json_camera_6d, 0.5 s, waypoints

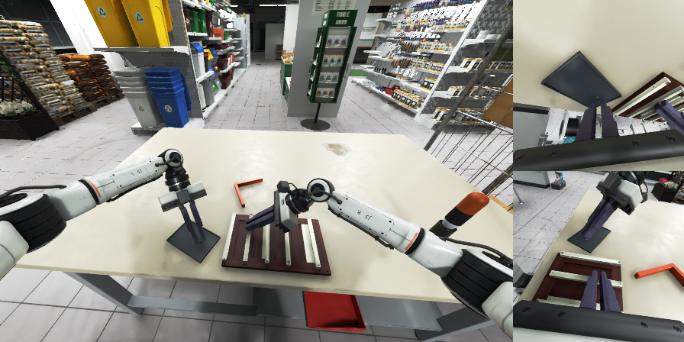R -22 179 573, -75 49 44, 6 -61 79, 7. L -179 210 541, 34 94 4, 85 -33 42, 11. Base. Head 4 38. Camera 531, 0 -79 -61
{"right": {"position": [-0.022, 0.179, 0.573], "rotation": [-0.660, -0.616, -0.431, 0.059, -0.614, 0.787], "gripper": 0.007}, "left": {"position": [-0.179, 0.210, 0.541], "rotation": [-0.402, 0.110, 0.909, 0.849, -0.325, 0.416], "gripper": 0.011}, "base": [0.000, 0.000, 0.000], "head": [0.069, 0.662]}

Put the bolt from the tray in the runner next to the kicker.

{"right": {"position": [-0.020, 0.185, 0.576], "rotation": [-0.669, -0.612, -0.422, 0.059, -0.610, 0.790], "gripper": 0.009}, "left": {"position": [-0.179, 0.220, 0.549], "rotation": [-0.402, 0.111, 0.909, 0.850, -0.325, 0.415], "gripper": 0.011}, "base": [0.000, 0.000, 0.000], "head": [0.067, 0.662]}
